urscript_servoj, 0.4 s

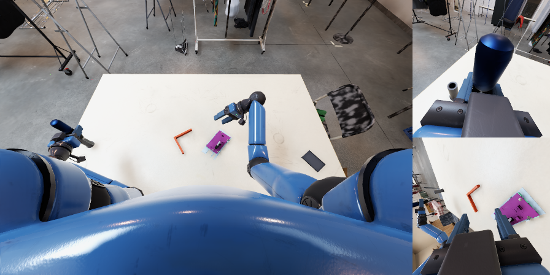R joints 3 19 91 49 -108 7, 536 -79 168, -4 72 -69, 10 -69 -72, 60. L joints 68 9 104 53 -65 -51, 431 646 237, 89 29 -35, 31 -95 1, 35. Torso joints 676. Base. Head 0 63. Camera 93 1 821, 45 0 -89, 0 -100 0
servoj([0.0524, 0.3291, 1.5936, 0.8529, -1.8817, 0.1194]) # right
rq_move(91) # right
servoj([1.1825, 0.1497, 1.8128, 0.9260, -1.1331, -0.8972]) # left
rq_move(160) # left
set_torso([0.676])
set_base([0.000, 0.000, 0.0000])
set_head([0.0003, 1.1043])

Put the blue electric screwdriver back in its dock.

servoj([0.0541, 0.3286, 1.5938, 0.8538, -1.8826, 0.1179]) # right
servoj([1.1917, 0.2772, 1.6633, 0.8066, -0.9872, -0.7951]) # left
rq_move(253) # left
set_base([0.000, 0.000, 0.0001])
set_head([0.0021, 1.1043])
